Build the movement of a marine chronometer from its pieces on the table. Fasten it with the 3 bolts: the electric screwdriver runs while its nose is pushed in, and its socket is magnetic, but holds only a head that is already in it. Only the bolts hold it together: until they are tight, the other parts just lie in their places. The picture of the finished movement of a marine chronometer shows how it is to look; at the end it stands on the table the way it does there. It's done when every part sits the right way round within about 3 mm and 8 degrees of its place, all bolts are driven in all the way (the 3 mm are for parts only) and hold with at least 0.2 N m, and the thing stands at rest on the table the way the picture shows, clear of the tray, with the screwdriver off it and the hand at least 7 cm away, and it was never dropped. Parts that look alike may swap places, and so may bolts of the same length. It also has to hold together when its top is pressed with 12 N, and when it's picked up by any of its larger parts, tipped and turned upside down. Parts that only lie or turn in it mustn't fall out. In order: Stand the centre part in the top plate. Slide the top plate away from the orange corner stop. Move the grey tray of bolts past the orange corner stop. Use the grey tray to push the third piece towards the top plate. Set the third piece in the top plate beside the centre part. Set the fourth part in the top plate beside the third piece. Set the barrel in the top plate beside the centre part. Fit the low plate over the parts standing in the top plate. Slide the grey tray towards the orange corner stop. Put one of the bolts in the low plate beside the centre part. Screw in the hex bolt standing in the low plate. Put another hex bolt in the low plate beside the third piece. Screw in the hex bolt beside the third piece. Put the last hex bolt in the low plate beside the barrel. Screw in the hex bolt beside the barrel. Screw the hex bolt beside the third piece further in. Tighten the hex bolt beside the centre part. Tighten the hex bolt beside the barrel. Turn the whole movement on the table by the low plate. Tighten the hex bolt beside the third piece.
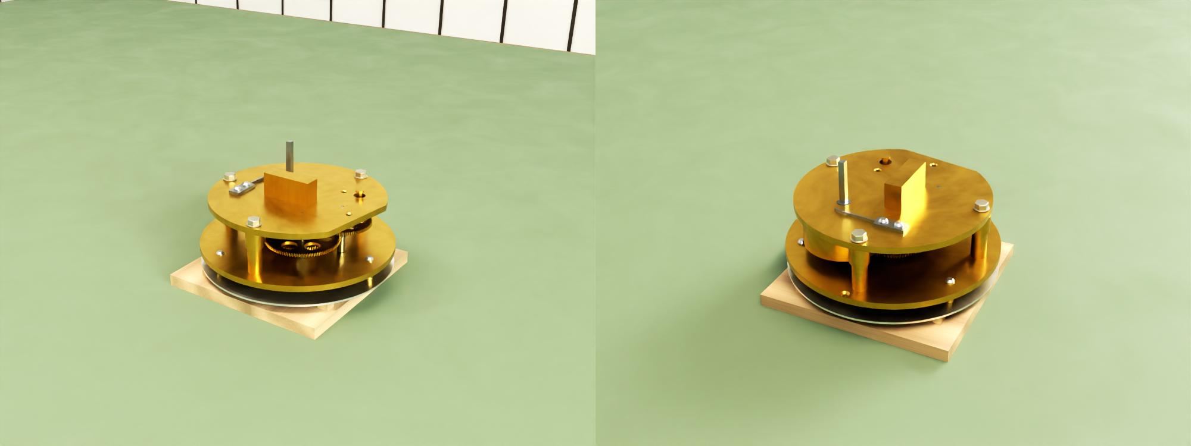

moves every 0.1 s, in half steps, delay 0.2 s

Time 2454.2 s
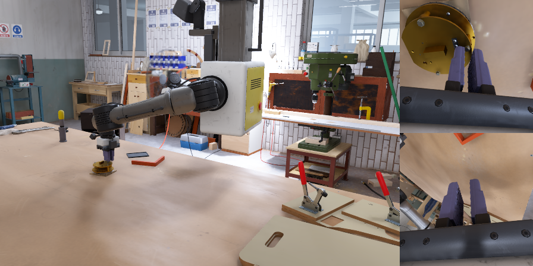C513 R454575728485579440556557560014e542563753 L395627653503600502567497574010e413561576

hold
hold
hold
hold
hold
hold
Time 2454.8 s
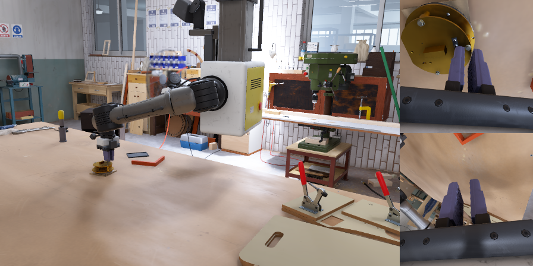C513 R454575728485579440556557560014e542563753 L395627653503600502567497574010e413561576

hold
hold
hold
hold
hold
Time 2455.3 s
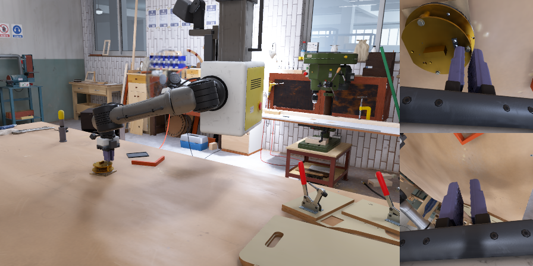C513 R454575728485579440556557560014e542563753 L395627653503600502567497574010e413561576

hold
hold
hold
hold
hold
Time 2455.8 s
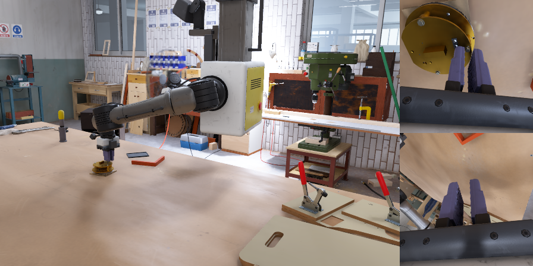C513 R454575728485579440556557560014e542563753 L395627653503600502567497574010e413561576

L500500500500488500500
L504500502500466500500
L506500506499438498500
L506500510499410498500
L504500514500394500500e504506511
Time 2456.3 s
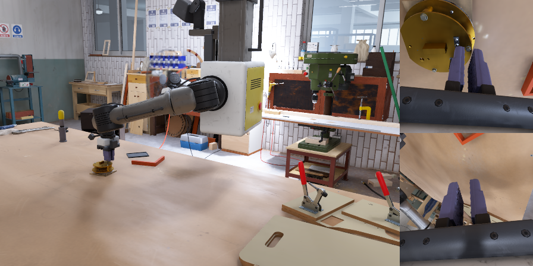C513 R454575728485579440556557560014e542563753 L396627654502600502554497584010e413562576

L501500513500390500500
L497498514500388500500
L494500513500388500500
L494502513500388500500e505506516
L492502510500388500500
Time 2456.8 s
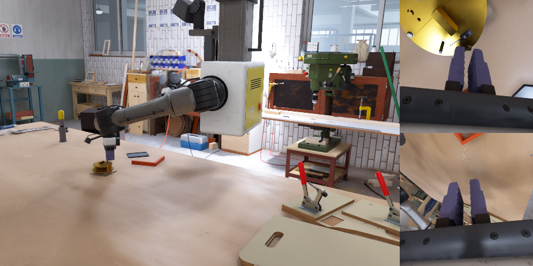C513 R454575728485579440556557560014e542563753 L394627659500600504460496592010e415564579

L488498507500388500500
L486498504500388500500
L486500504500390500500
L484500500500388500500e504504507
L486500497500388500500
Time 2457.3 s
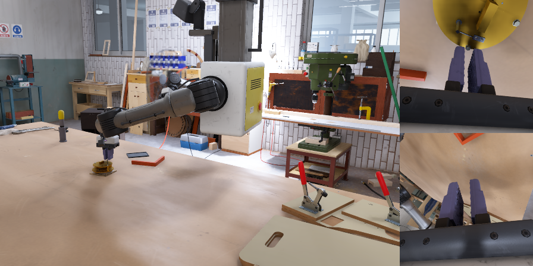C513 R454575728485579440556557560014e542563753 L389627661497600502401496514010e416567582

L487500494500388500500
L490502492500388500500
L492500491500390500500e500508496
L493502488500390500500
L494500487500388500500
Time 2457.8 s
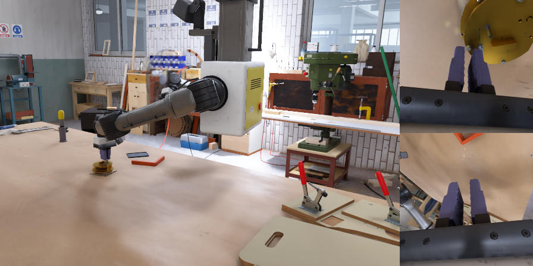C513 R454575728485579440556557560014e542563753 L384627657496600498437496422010e418569583

L497500488500400500500
L498500489500422500500e499506491
L500502493500450500500
R500500500 L498502497
L500504500
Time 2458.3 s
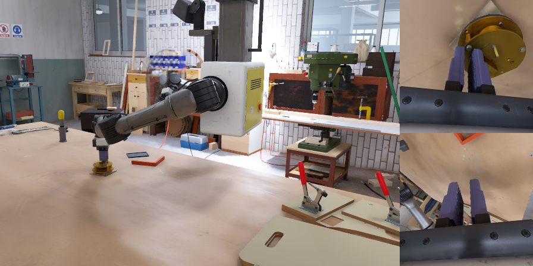C513 R454575728485579440556557560014e542563753 L384627652499600496517497402010e418572580

L501504502500500500500
hold
L500502500
L499500498500500500497
hold
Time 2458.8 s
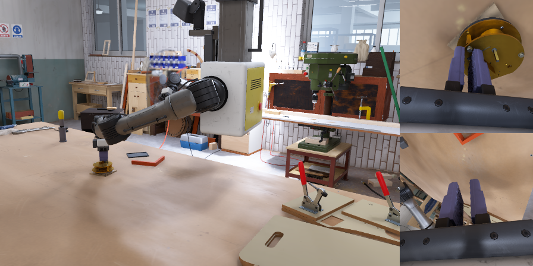C513 R454575728485579440556557560014e542563753 L385628652499600496523497403010e418572580

L500500500
L500500500500500500507
hold
L500500500500500500497
L499500503500512500500
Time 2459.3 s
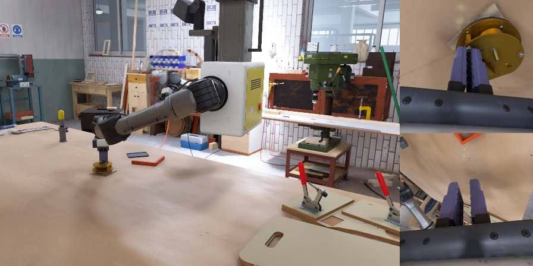C513 R454575728485579440556557560014e542563753 L385628652499600496523497403005e418572580

L500502504500534500497
L501502509500564500500
L503502512500590500500
L506502513500606500500e497484511
L508502514500610500507
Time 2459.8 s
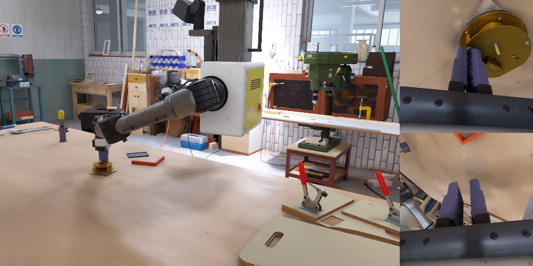C513 R454575728485579440556557560014e542563753 L384628654498600497490496401005e418572581

L510502513500612500500
L512502509500612500500
L513502506500612500500
L514502503500612500500e495488499
L514502501499612498500
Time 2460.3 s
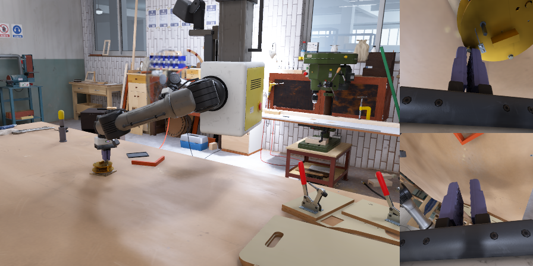C513 R454575728485579440556557560014e542563753 L385628660496600500410496457005e418569583

L514500496500612500500
L513500494500612500500
L511500491500612500500
L510500489500612500500e491486489
L506500487500612500500
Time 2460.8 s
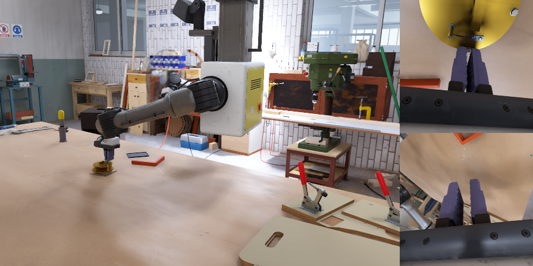C513 R454575728485579440556557560014e542563753 L391628661498600503417496555005e416567582

L503500486498612501500
L501500486498612501500
L498500485500612500500
L494500487500612500500e493486488
L493500488501600502500
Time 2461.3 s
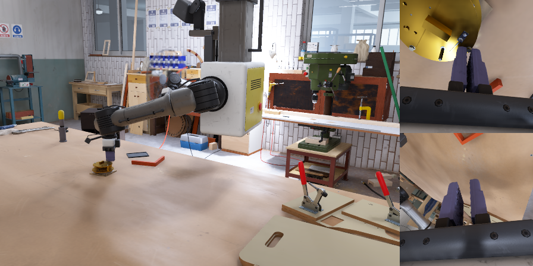C513 R454575728485579440556557560014e542563753 L396628658501600503494497600005e415564579

L493500492501578502500
L493500497500550500515
L496498500500522500505
L498496501
L498494501
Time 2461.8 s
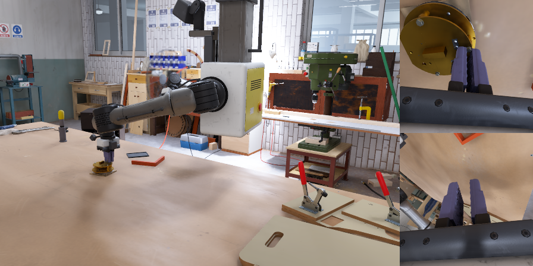C513 R454575728485579440556557560014e542564753 L396628653503600501568497573005e413562576

L498492501
hold
hold
hold
hold
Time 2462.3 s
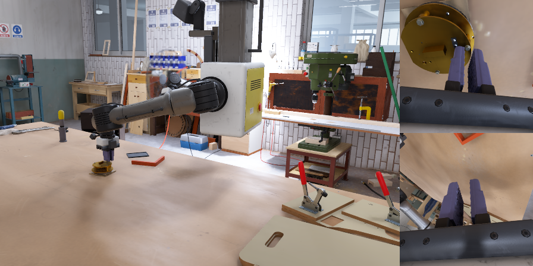C513 R454575728485579440556557560014e542564753 L395627653503600501568497573010e413561576

hold
hold
hold
hold
hold
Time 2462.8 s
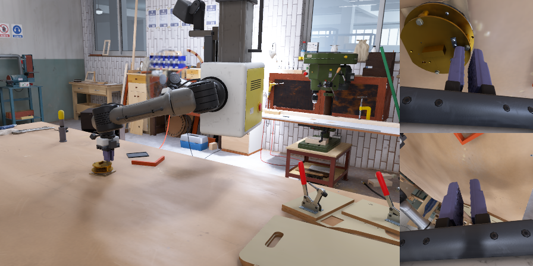C513 R454575728485579440556557560014e542564753 L395627653503600501568497573010e413561576

hold
hold
hold
hold
hold
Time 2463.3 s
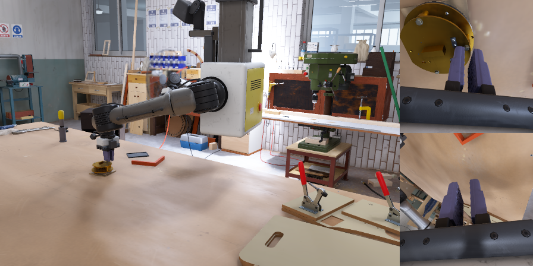C513 R454575728485579440556557560014e542564753 L395627653503600501568497573010e413561576

hold
hold
hold
hold
hold
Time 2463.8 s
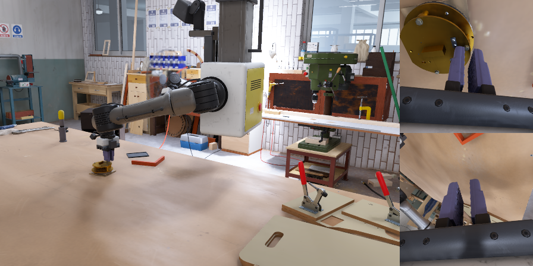C513 R454575728485579440556557560014e542564753 L395627653503600501568497573010e413561576

hold
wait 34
L500500500500494500500
L501500502500476500500
L501500502500452500500
L501500506500422500500e503502505
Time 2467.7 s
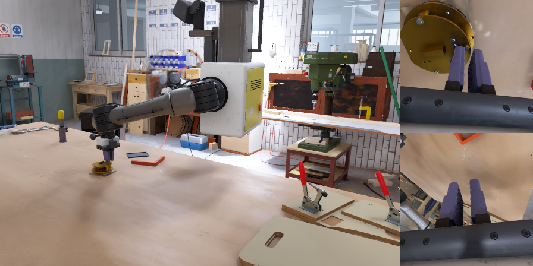C513 R454575728485579440556557560014e542564753 L395627653503600501565497576010e413562576

L503502510500400500500
L504502514500390500500
L501502513500388500500
L497500514500390500500e506504513
L494500513500390500500
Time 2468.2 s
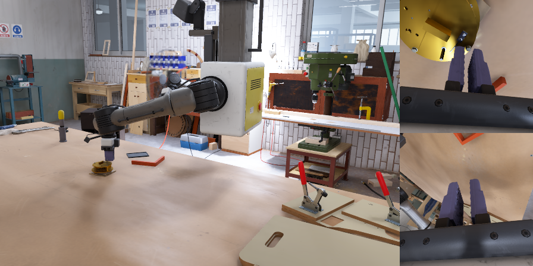C513 R454575728485579440556557560014e542563753 L395627657501600503490497599010e414563578

L491498512500390500500
L492500510500390500500
L488500507500390500500
L486498504500390500500e504502511
L485498502500390500500
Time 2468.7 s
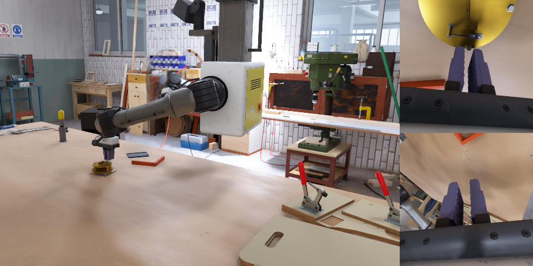C513 R454575728485579440556557560014e542563753 L390627661498600503411497545010e416566581

L486500499500388500500
L488502496500390500500
L489500493500390500500e499506498
L488500491500390500500
L489500490500394500500
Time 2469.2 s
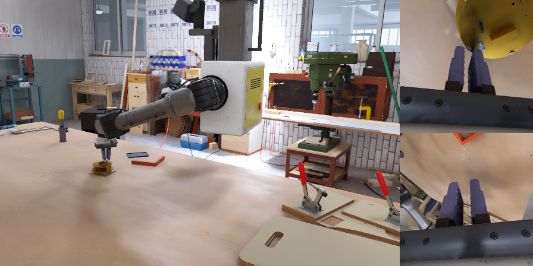C513 R454575728485579440556557560014e542563753 L385627659496600500410497457010e417568583

L494500490500414500500
L498504492500440500500
L498504497500470500500
L499504498500490500500
hold
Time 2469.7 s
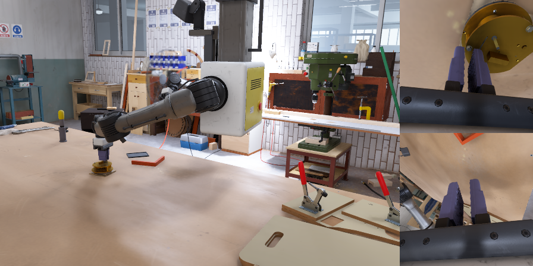C513 R454575728485579440556557560014e542563753 L383627654497600497474497403010e418570581

L500502500500500500500
L500502500
L500502500500500500497
hold
hold
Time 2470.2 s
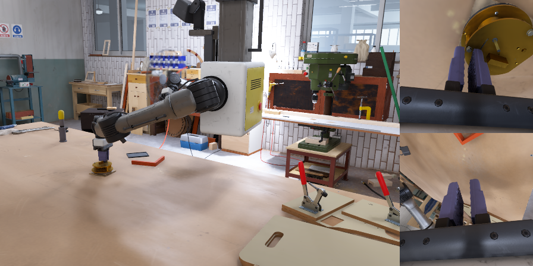C513 R454575728485579440556557560014e542563753 L383628654498600497476497403010e418571581

hold
hold
L500500500500500500497
hold
hold
L500500500500506500507
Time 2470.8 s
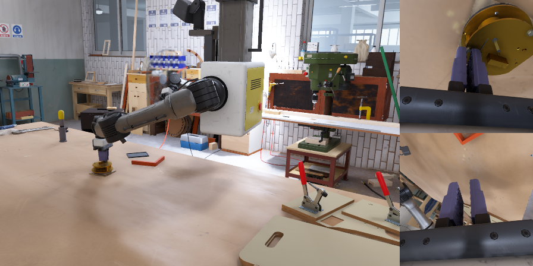C513 R454575728485579440556557560014e542563753 L383628654498600497476497403005e418571581

L502500503500524500500
L503500505500550500500e497488507
L505500509500578500500
L506498510500600500500
L511500510500610500500
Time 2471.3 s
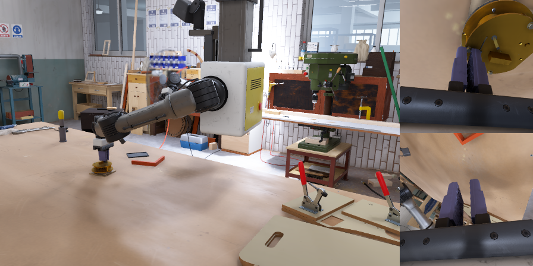C513 R454575728485579440556557560014e542563753 L383628655497600498459497409005e418570582

L513500506500610500500
L514500503500610500500e495488499
L513500502500610500500
L512500497500612500500
L513500494500612500500
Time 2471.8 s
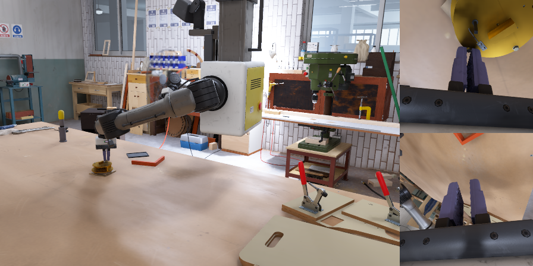C513 R454575728485579440556557560014e542563753 L386628660496600501402496482005e417568583

L512500493498610501500e492488491
L510500489498610501500
L506498487500612500500
L505498485500612500500
L501498486500610500500e494486490
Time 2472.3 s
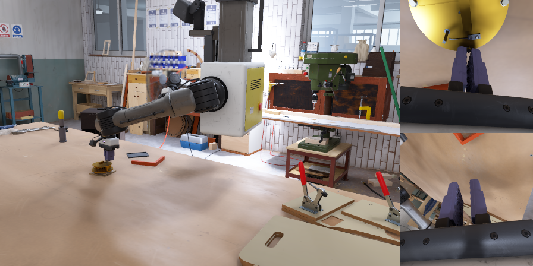C513 R454575728485579440556557560014e542564753 L392628660498600503433496574005e415565580

L499498487498610501500
L496498486498610501500
L494500487500604500500
L495500491502586499500
L496500493501562502514
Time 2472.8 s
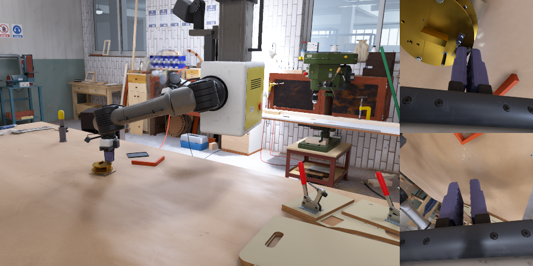C513 R454575728485579440556557560014e542563753 L395628655502600502528497596005e414563577

L498500497501532502505
L500500500500510500500
hold
hold
hold
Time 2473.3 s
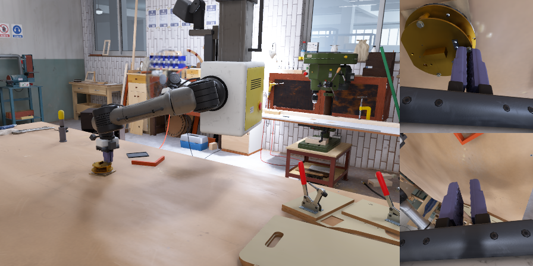C513 R454575728485579440556557560014e542563753 L395628652503600502569497572009e413562576

L499498498
L499496498
L499494498e496490500
hold
hold
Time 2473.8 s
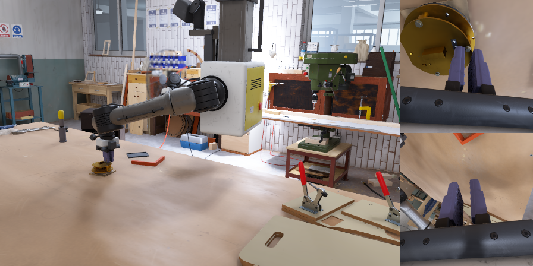C513 R454575728485579440556557560014e542563753 L395628652503600501569497572010e413562576

hold
hold
hold
hold
hold
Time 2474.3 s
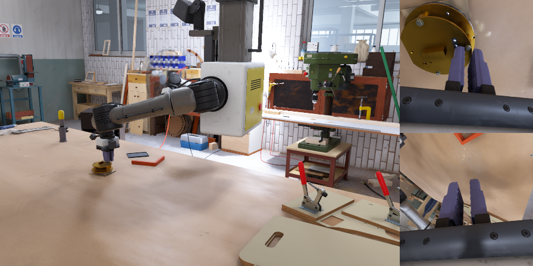C513 R454575728485579440556557560014e542564753 L395627652503600501569497572010e413561576

hold
hold
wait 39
L501498502500484500500
L502498503500460500500
L502498508500432500500
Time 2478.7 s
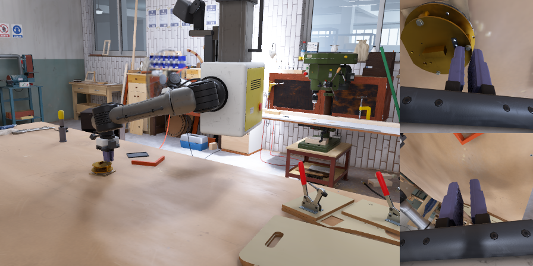C513 R454575728485579440556557560014e542564753 L395627652503600501568497573010e413561576

L506500513500408500500
L506500513498396501500e506506513
L503500512498394501500
L497500514500394500500
L496502512502392499500
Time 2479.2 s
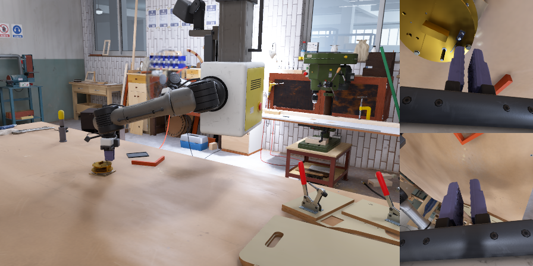C513 R454575728485579440556557560014e542563753 L395627657501600503500497600010e414563578

L493500511500392500500e504504511
L491500508500394500500
L489498509500394500500
L488500507500394500500
L489500504500394500500e505506509
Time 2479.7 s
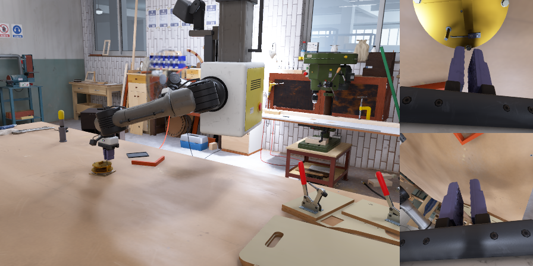C513 R454575728485579440556557560014e542564753 L391627660498600503423497564010e415565581

L486500499500392500500
L485500495500392500500
L485502495500394500500
L490502495500410500500e502502499
L493500497500432500500
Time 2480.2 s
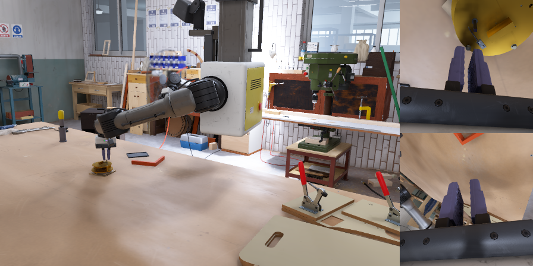C513 R454575728485579440556557560014e542563753 L385627659496600500408497462010e417567582

L496500498500462500500
L499504498500486500500
L499504498
L500504500
L500502500
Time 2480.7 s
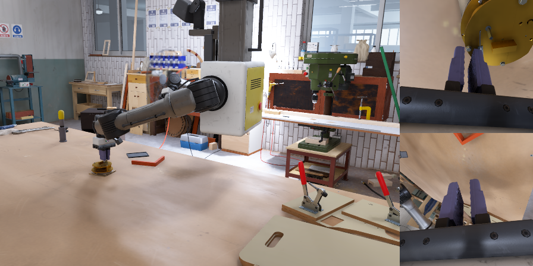C513 R454575728485579440556557560014e542563753 L384627657497600499432497427010e417568582

L500502500500500500497
hold
hold
hold
L500500500500500500497
hold
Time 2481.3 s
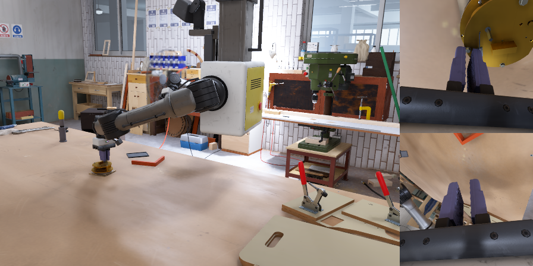C513 R454575728485579440556557560014e542563753 L384628657497600499432497427005e417569582

L500500500500502500500
L503500501500518500507
L505500504500540500500
L509500507500568500500
L511500507500592500500
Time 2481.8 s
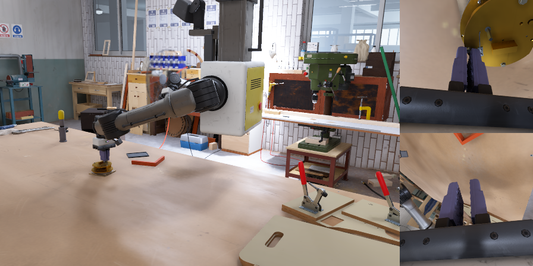C513 R454575728485579440556557560014e542563753 L384628657496600499428497431005e417569582

L514500503500604500500
L514500501500606500500e492488495
L514500496500606500500
L513498494500606500500
L512500493500606500500
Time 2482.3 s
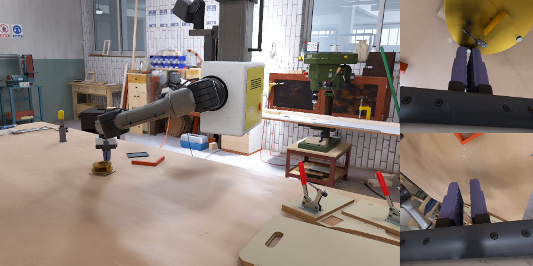C513 R454575728485579440556557560014e542563753 L387628660496600501400496495005e417567582

L511500491498608501500e496488493
L508500490498608501500
L507500489499608498500
L503500486499606498500
L501500486500606500500e492488486
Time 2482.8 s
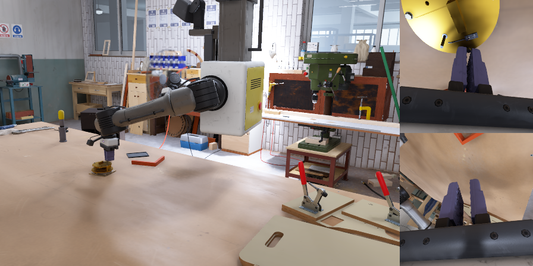C513 R454575728485579440556557560014e542563753 L393628659499600503448497586005e415565580

L498500485500608500500
L496500486500606500500
L494500490500588500500
L496500493500566500514
L498500497500540500505
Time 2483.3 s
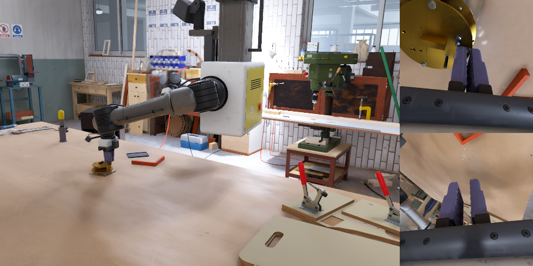C513 R454575728485579440556557560014e542563753 L395628654503600502542497591005e414562577

L499500498
hold
hold
hold
hold
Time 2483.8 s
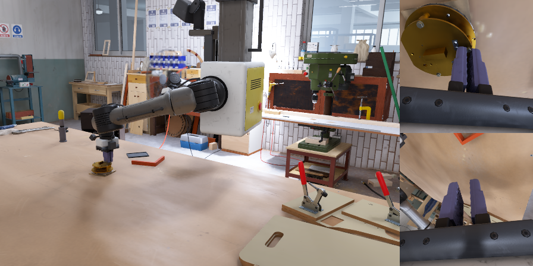C513 R454575728485579440556557560014e542563753 L395628652503600501569497572005e413562576

L499498498
L499494498
hold
hold
hold
